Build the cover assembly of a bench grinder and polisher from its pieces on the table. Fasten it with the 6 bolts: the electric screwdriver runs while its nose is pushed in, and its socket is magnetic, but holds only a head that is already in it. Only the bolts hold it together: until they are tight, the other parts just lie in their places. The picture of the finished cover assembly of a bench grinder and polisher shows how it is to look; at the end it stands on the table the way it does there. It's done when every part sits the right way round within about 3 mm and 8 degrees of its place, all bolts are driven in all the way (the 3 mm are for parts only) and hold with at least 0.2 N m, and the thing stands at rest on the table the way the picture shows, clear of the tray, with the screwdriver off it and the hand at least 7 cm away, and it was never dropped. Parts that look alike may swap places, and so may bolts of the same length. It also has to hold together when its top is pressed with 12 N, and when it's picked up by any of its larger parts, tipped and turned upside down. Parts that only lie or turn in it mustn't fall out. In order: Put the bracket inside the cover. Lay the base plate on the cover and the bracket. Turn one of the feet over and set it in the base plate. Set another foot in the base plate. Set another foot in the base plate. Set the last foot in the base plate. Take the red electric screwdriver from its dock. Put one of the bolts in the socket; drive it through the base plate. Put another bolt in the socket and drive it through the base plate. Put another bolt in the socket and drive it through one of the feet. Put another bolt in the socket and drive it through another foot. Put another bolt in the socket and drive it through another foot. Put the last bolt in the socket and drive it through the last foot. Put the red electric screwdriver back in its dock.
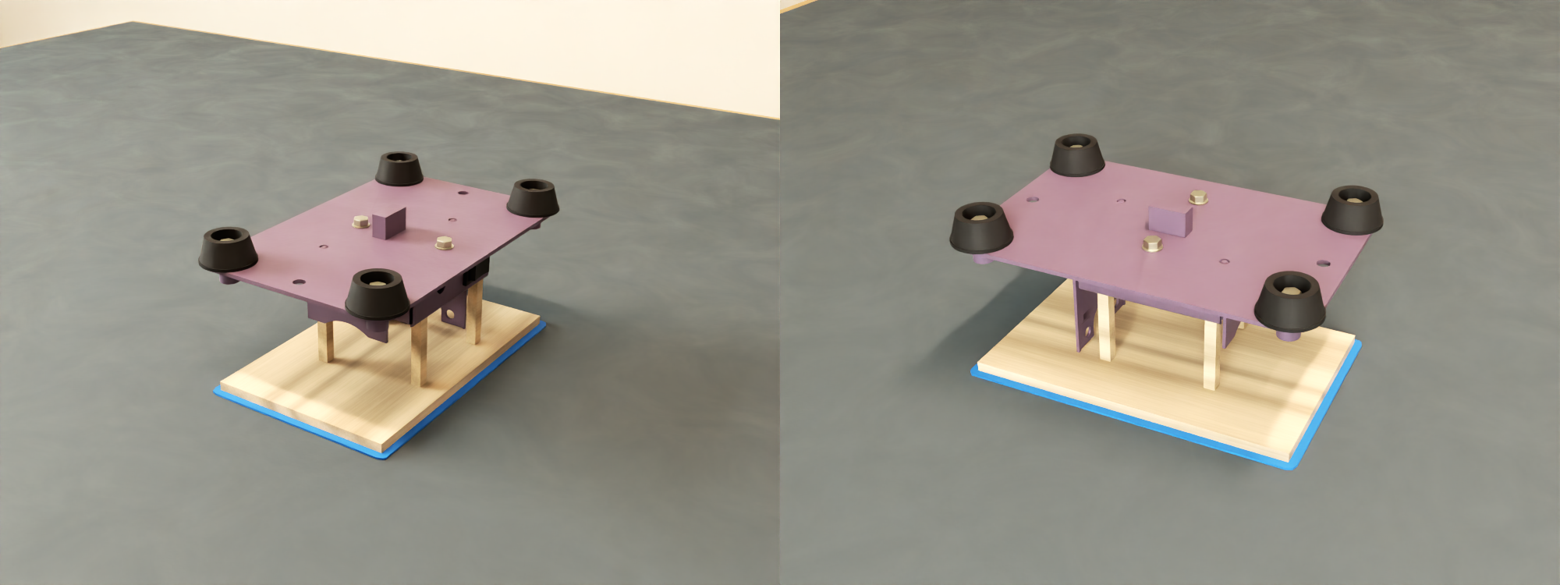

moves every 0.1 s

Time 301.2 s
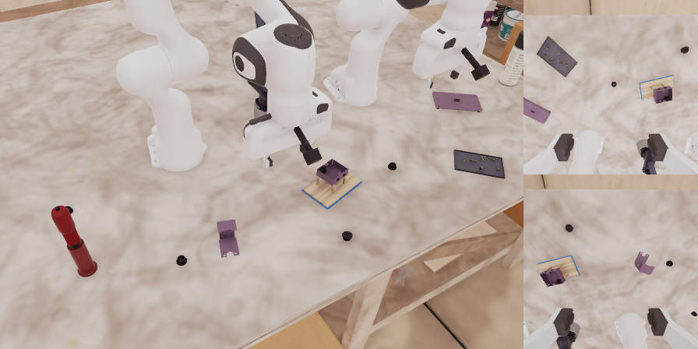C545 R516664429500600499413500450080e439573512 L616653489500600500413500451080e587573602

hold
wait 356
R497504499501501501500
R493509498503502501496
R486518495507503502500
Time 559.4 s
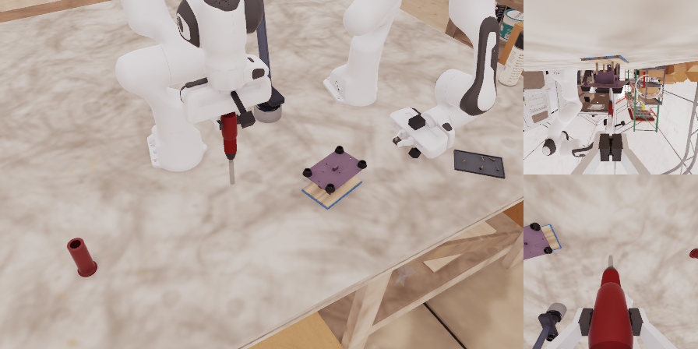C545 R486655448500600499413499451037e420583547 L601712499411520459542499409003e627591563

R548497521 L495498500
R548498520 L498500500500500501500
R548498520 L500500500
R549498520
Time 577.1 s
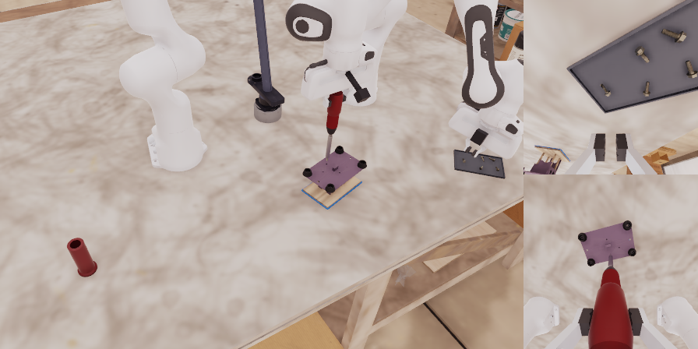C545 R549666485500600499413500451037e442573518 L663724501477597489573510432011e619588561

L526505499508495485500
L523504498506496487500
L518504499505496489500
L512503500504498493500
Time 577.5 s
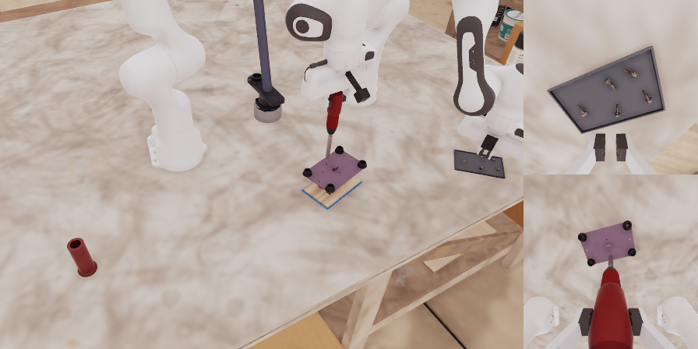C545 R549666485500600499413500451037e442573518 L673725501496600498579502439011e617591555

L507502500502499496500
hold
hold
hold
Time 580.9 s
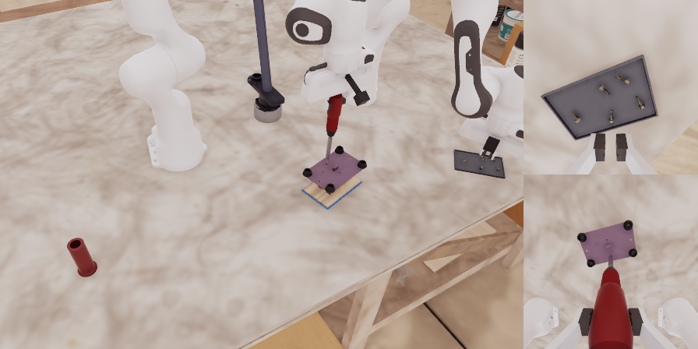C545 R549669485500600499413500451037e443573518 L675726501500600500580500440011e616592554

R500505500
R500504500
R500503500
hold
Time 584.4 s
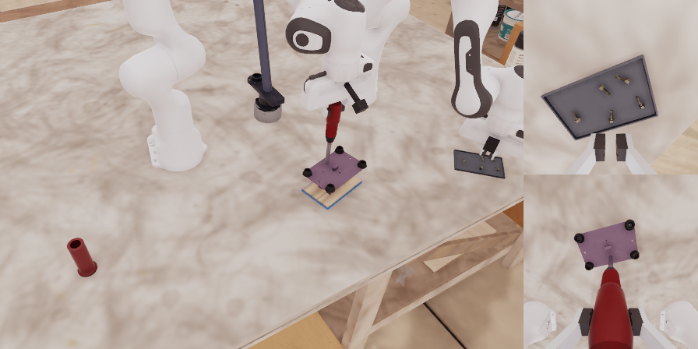C545 R549674485500600499413500451037e445574516 L675726501500600500580500440011e616592554

hold
R500505500
hold
hold
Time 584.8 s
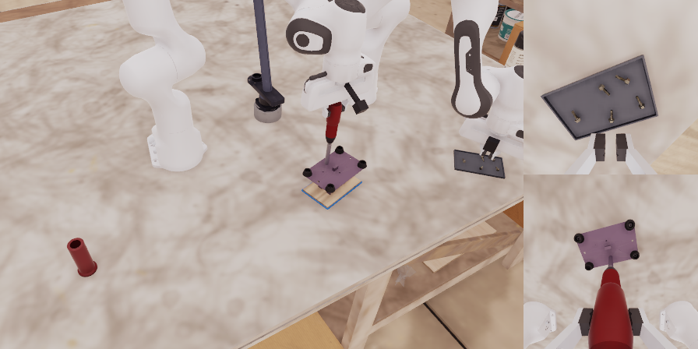C545 R550674485500600499413499451037e446574515 L675726501500600500580500440011e616592554

hold
hold
R499505501
hold
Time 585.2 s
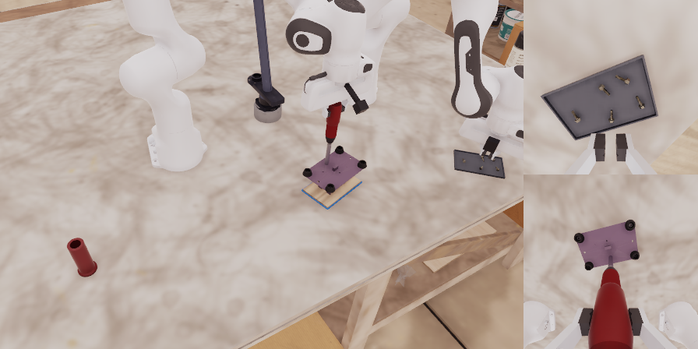C545 R549674485500600499413500450037e446574516 L675726501500600500580500440011e616592554

hold
hold
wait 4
R500504500
R500503500
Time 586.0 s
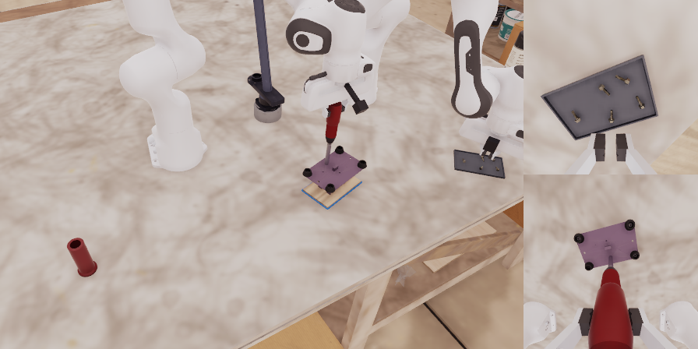C545 R550674485500600499413499451037e446574515 L675726501500600500580500440011e616592554

R499501500
R499499500
R500497500
R500494500
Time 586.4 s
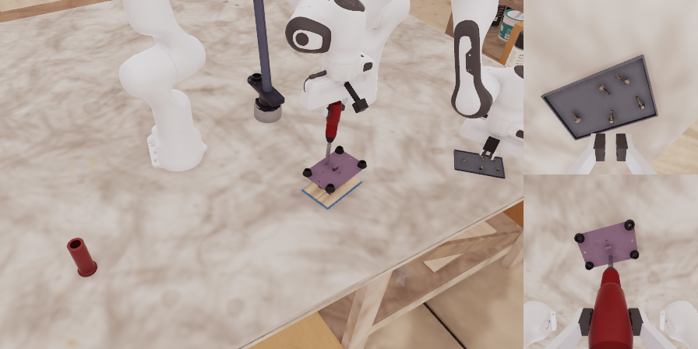C545 R549673485500600499413500451037e445574516 L675726501500600500580500440011e616592554

R500488500
R500482500
R500483500
R500488500
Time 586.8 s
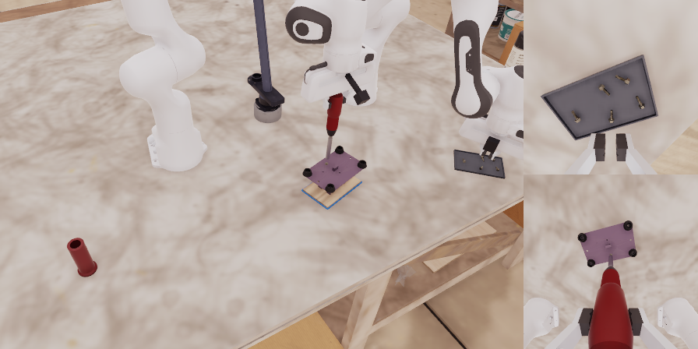C545 R549667485500600499413500451037e443573518 L675726501500600500580500440011e616592554

R500493500
hold
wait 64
L500501500
L500504500
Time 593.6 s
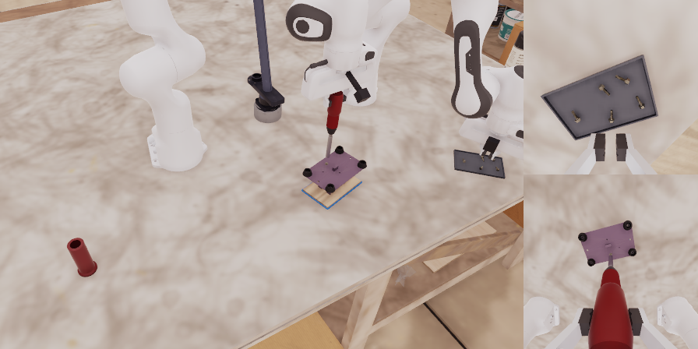C545 R549666485500600499413500451037e442573518 L675726501500600500580500440011e616592554

L500509500
L501513500
L501515500
L501516500500501500500
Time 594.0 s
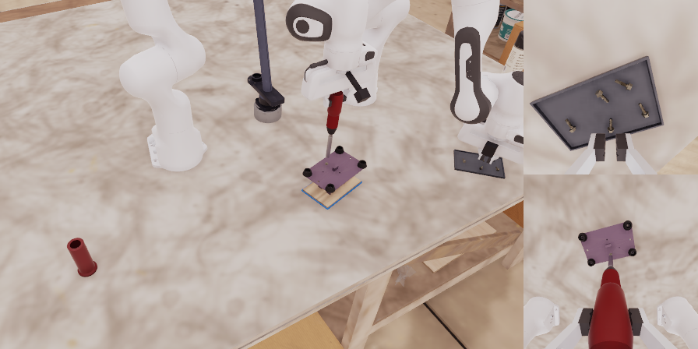C545 R549666485500600499413500451037e442573518 L675731501500600500580500440011e618595551

L500514500
L500511500
L500508500
L500505500
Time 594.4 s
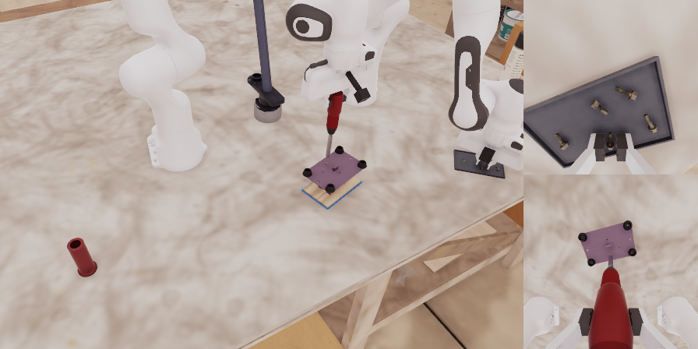C545 R549666485500600499413500451037e442573518 L675736501500600500579500439011e620598549

L500503500
hold
hold
L500500500500500499489
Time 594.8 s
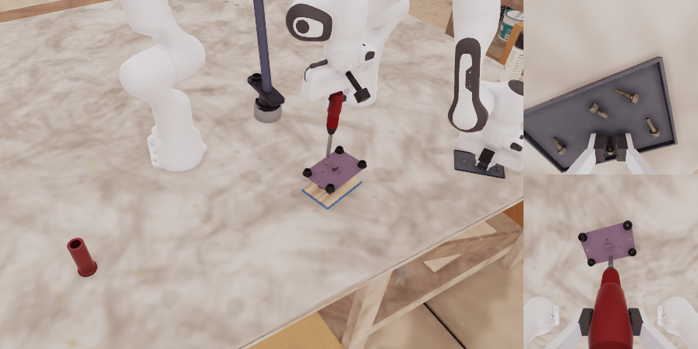C545 R549666485500600499413500451037e442573518 L675737500500600500579500439011e620598548

hold
hold
hold
hold
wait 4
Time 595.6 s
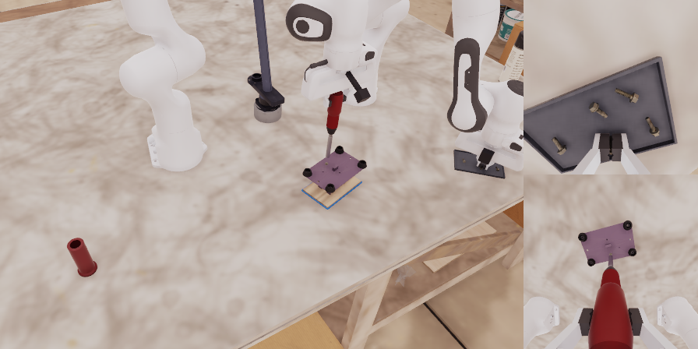C545 R549666485500600499413500451037e442573518 L675737500501600500579500439003e620598548

Le494501496
hold
hold
hold
hold
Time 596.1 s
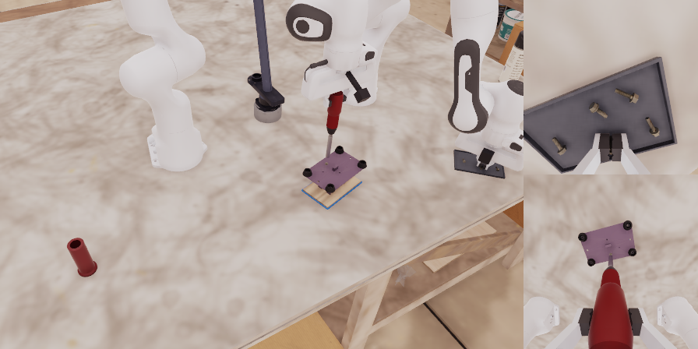C545 R549666485500600499413500451037e442573518 L675737500501600500579500439003e619598547

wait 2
L499498500
L499495500
L499488500
L499483500500500501500
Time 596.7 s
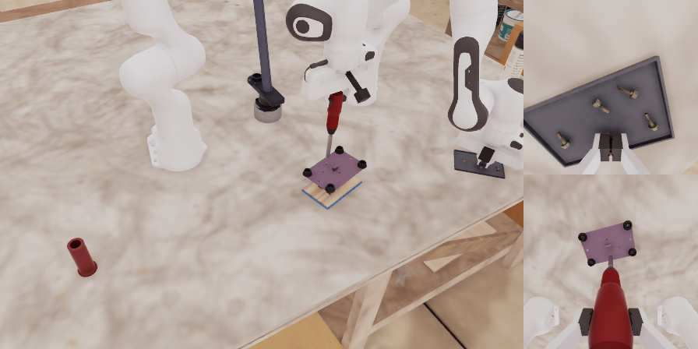C545 R549666485500600499413500451037e442573518 L675735501501600500579500439003e617597548

L494481499498501503500
L487483500497503506500
L478486500495504510500
L471489499493505514500
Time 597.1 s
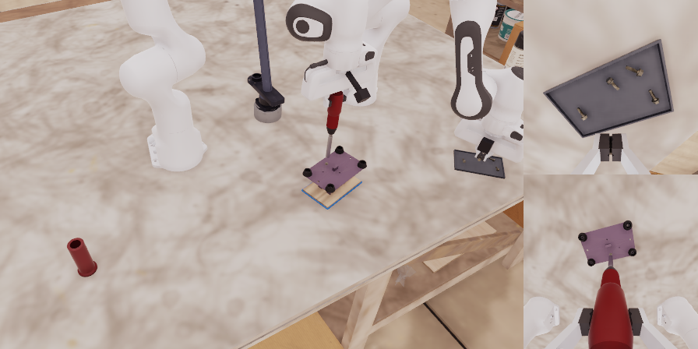C545 R549666485500600499413500451037e442573518 L669727500492600496577503436003e616591555

L468492500492506516500
L467493500491506516500
L466493499491505516500
L466494498491505516500
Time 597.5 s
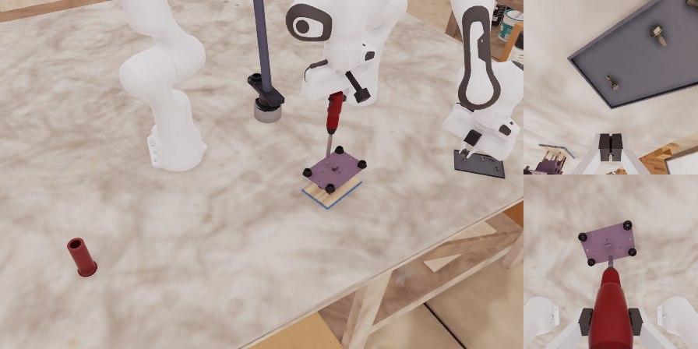C545 R549666485500600499413500451037e442573518 L655724500470594484569510428003e618587562

L467493499490505516500
L468492500490505516500
R504498501 L468492499490505516500
R509497503 L468492499490505516500
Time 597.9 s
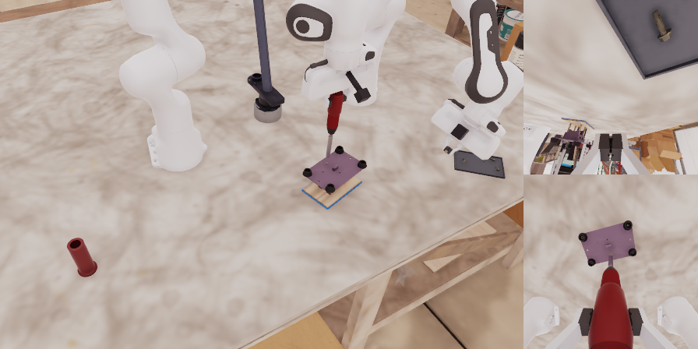C545 R550666485500600499413500451037e443573518 L641721499448582475560514421003e618586565

R518494506 L468492501489505516500
R526492509 L468492501489504515500
R535489511 L467493501489504515500
R540488512 L467494501488504515500
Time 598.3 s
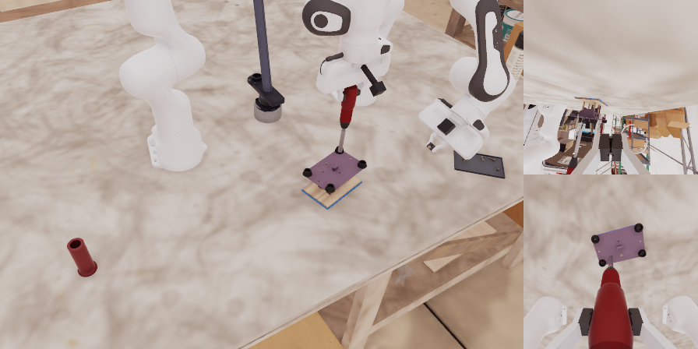C545 R561663489500600499413499451037e450574513 L627717499431564467552512415003e619585567

R543488513 L467494501488503516500
R544488512 L468493500488503516500
R545487512 L468492500488503515500
R546487511 L468492501488502514500
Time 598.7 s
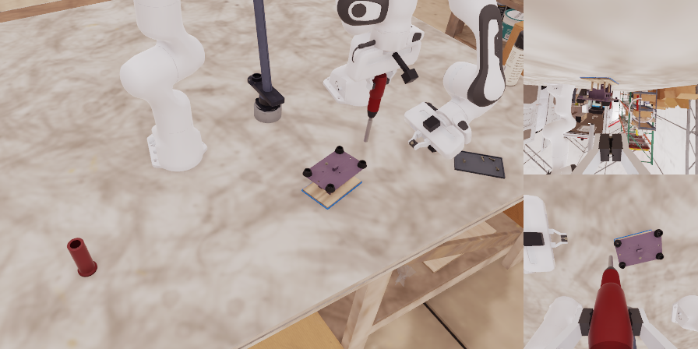C545 R580658494500600499413499451037e464578503 L612714499418541461545506411003e622587565

R547487511 L472492501489502513500
R546489511 L477494501491502512500
R535493509 L483497501493501509500
R521499506 L489498501496501506500
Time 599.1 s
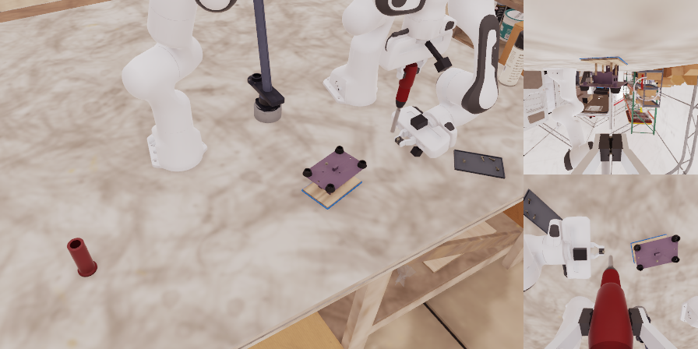C545 R598653499499600499413499451037e479587497 L602712500412521458543500410003e626590563

R509503503 L494499500498501503500
R502504501
R500502499 L500500500
hold
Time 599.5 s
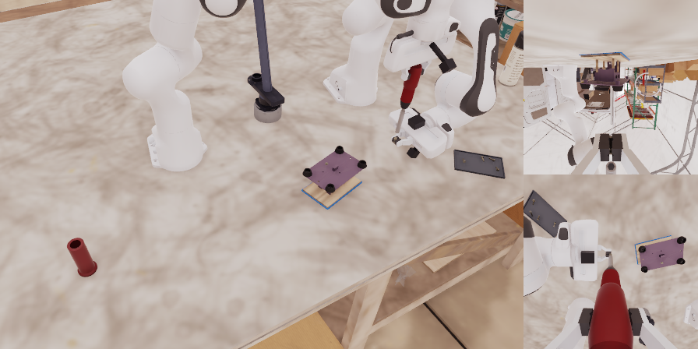C545 R601655500500600499413500451037e481589496 L601711500411518459542500409003e626591562

hold
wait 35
R500500501
R500502501
R500505501
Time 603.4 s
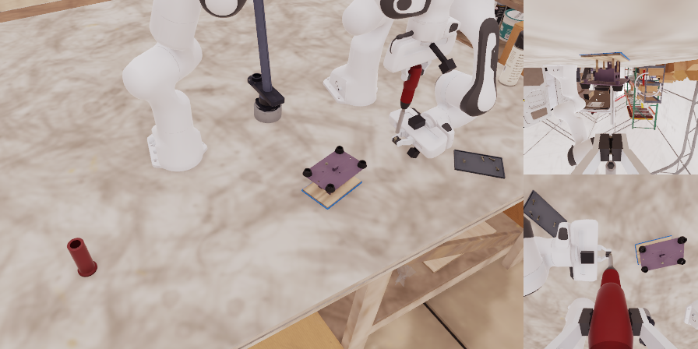C545 R601656500500600499413500451037e481589496 L601711500411518459542500409003e626591562

R500508500
R500509500
R500509500
R500507501 L500499500
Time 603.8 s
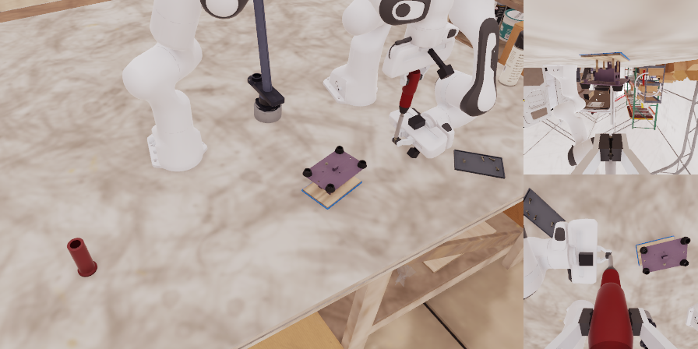C545 R601660500500600499413500451037e482589496 L601711500411518459542500409003e626591562

R500505501
R500504500
R500504500
R500504500
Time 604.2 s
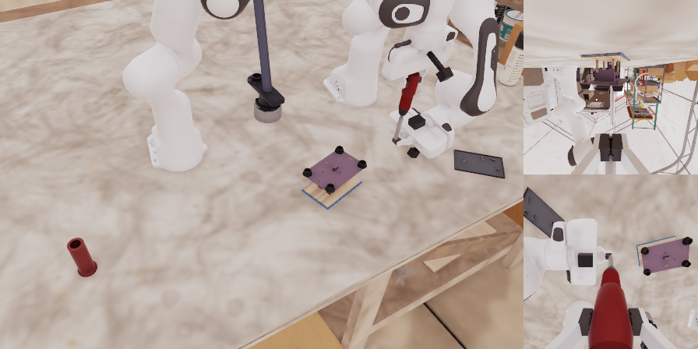C545 R601661500500600499413500451037e482590496 L601711500411518459542500409003e626591562

R500504500
hold
hold
hold
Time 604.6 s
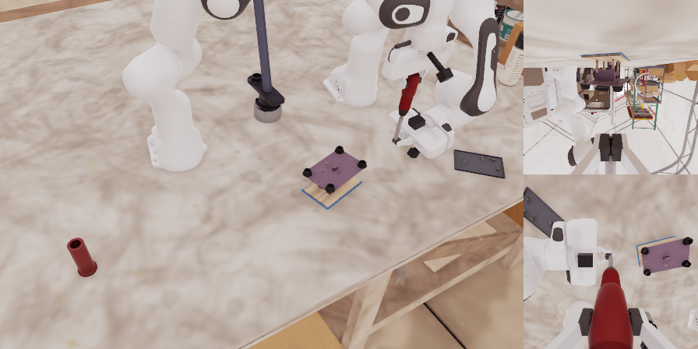C545 R601662500500600499413500451037e482590496 L601711500411518459542500409003e626591562

hold
hold
hold
hold
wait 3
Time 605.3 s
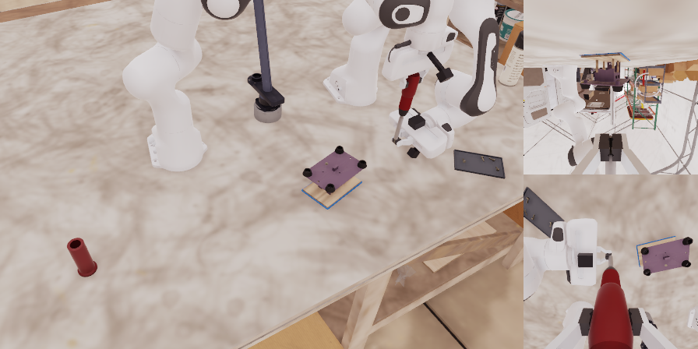C545 R601662500500600499413500451037e482590496 L601711500411518459542500409002e626591562

hold
hold
R499501500
R499500500
R500498500
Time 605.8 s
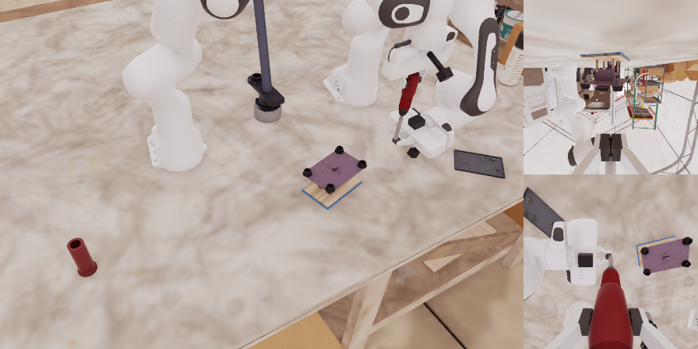C545 R601661500500600499413500451037e482589496 L601711499411518459542500409002e626591562

R500498500
R500497500 L500501501500500500514
L500501501500500500507
hold
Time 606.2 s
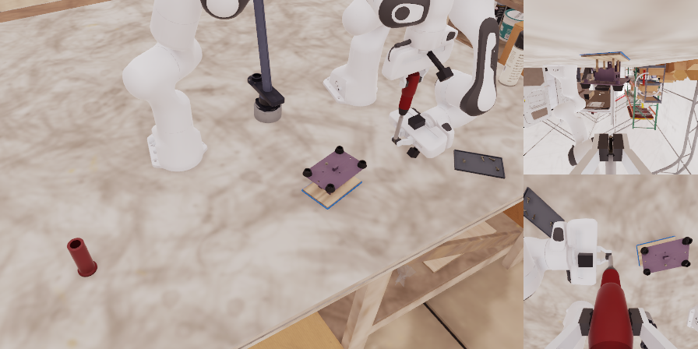C545 R601661500500600499413500451037e482589496 L601711500411518459542500409012e626591562

hold
hold
R500498500
R500496500
R500492500
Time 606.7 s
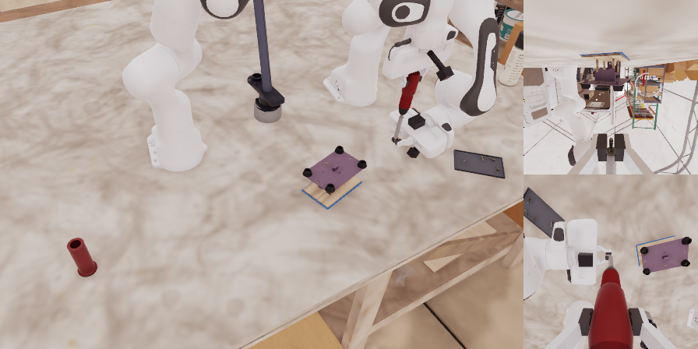C545 R601660500500600499413500451037e482589496 L601711500411518459542500409007e626591562

R500489500
R500487500
R500487500
R500489500
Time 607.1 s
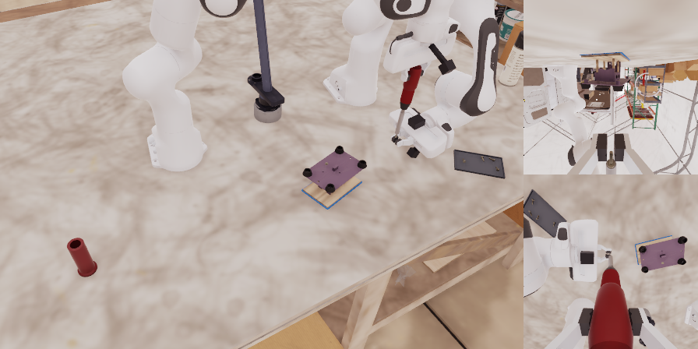C545 R601655500500600499413500451037e481589496 L601711500411518459542500409007e626591562

R500492500
R500496500
hold
hold
R500499500
